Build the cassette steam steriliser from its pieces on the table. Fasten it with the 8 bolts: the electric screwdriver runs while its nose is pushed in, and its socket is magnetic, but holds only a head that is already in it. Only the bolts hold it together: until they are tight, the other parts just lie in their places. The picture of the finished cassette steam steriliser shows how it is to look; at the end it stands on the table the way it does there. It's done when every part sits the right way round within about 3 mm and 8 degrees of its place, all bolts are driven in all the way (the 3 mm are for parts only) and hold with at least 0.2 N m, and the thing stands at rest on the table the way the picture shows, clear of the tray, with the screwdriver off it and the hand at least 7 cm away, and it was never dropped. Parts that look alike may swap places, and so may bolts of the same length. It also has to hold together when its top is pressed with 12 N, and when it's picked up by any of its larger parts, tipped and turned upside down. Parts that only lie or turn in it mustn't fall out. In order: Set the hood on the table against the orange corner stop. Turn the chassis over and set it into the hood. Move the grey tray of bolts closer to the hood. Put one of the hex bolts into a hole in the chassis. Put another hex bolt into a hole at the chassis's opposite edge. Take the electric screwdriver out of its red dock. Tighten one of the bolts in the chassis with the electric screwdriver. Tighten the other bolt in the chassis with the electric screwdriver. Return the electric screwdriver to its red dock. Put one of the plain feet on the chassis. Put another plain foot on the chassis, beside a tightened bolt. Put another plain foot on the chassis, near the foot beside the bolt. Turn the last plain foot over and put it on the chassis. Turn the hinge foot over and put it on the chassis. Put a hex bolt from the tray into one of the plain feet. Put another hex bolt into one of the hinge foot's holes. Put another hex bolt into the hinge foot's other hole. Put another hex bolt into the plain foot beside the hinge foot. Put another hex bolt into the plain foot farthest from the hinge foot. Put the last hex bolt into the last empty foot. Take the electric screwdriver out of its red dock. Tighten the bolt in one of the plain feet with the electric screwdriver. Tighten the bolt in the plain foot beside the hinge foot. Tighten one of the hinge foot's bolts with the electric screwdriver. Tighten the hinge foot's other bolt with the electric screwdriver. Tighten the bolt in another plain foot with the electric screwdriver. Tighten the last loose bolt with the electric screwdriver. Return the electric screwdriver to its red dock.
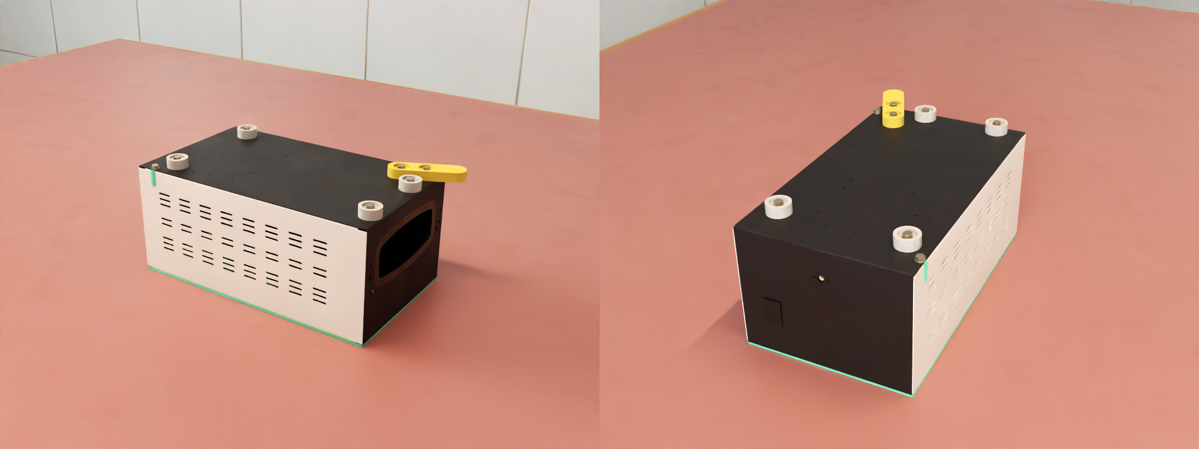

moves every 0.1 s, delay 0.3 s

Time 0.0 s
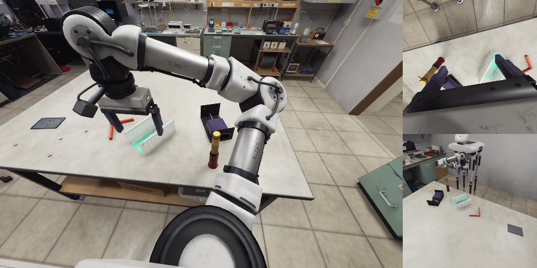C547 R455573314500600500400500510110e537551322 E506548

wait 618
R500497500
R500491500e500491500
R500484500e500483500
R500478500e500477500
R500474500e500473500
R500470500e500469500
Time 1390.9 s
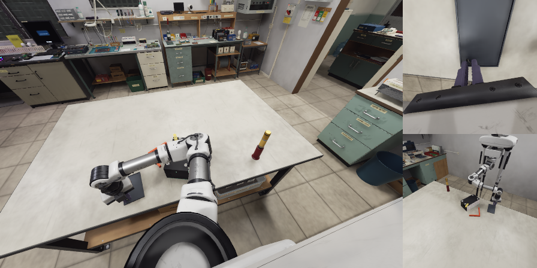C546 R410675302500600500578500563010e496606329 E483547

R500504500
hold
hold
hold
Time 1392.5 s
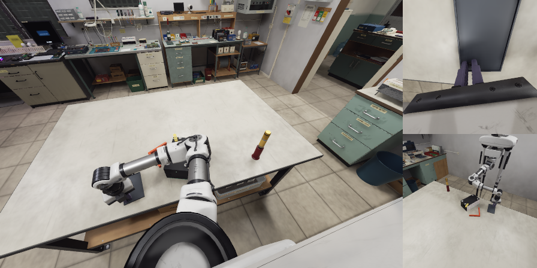C546 R410678303500600500578500562007e496607328 E483547

hold
hold
hold
hold
hold
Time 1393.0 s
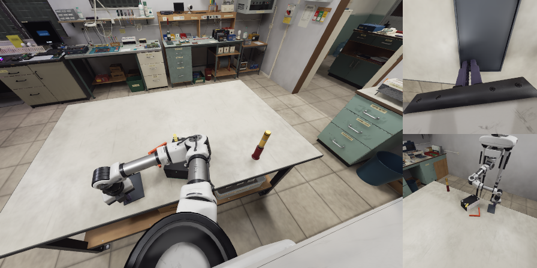C546 R410678303500600500578500562006e496607328 E483547

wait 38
R500501500
R500500500
R500497500
R501493500
R501490501500498500500
R502490503500496500500
R503493506500493500500
R504495508500489500500
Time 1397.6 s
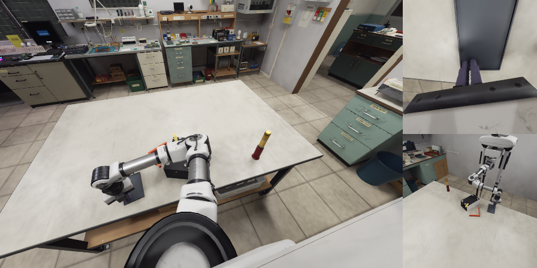C546 R410675303500600500578500563006e496606329 E483547

R505499509500488500500
R505503509500488500500
R504506508500490500500
R503506505500493500500
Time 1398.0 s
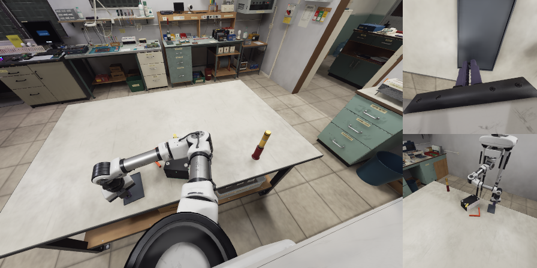C546 R412673306500600500568500573006e498602330 E483547

R502505503
R501504501500499500500
hold
R500501500
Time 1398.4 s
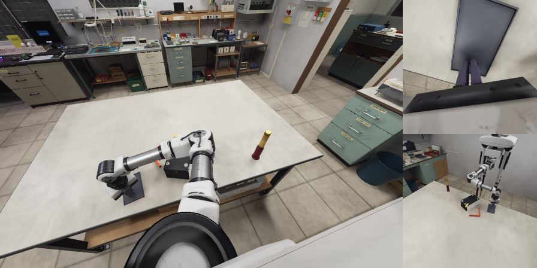C546 R413675308500600500560500580006e500602330 E483547

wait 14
R500501500
R500502500
R500502500
R500502500
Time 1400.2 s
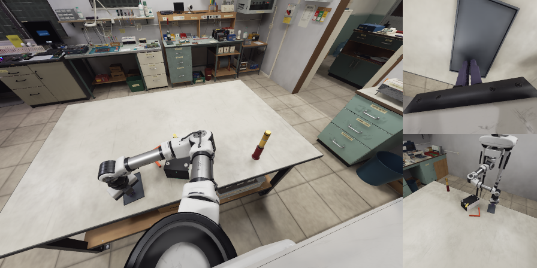C546 R413676308500600500560500580006e500602330 E483547

R500502500
R500503500
hold
R500502499
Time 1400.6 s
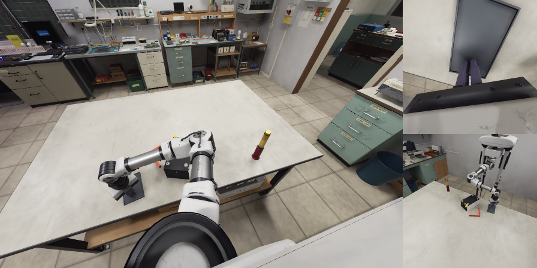C546 R413677308500600500560500580006e500603329 E483547

R500503499
hold
R500500500
hold
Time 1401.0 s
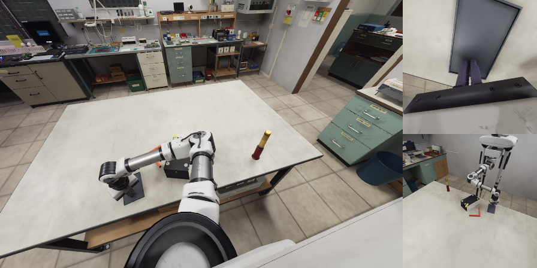C546 R413678308500600500560500580006e500603330 E483547

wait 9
R500500500500500500514
R500500500500500500507
hold
hold
R500500500500500500496
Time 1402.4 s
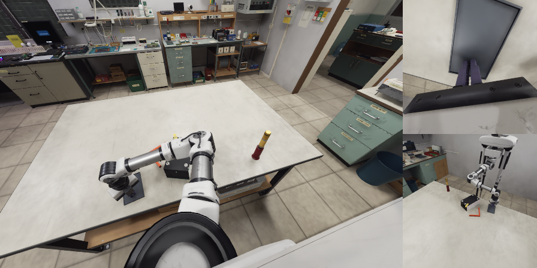C546 R413677308500600500560500580009e500603329 E483547

hold
hold
hold
R500500500500500500497
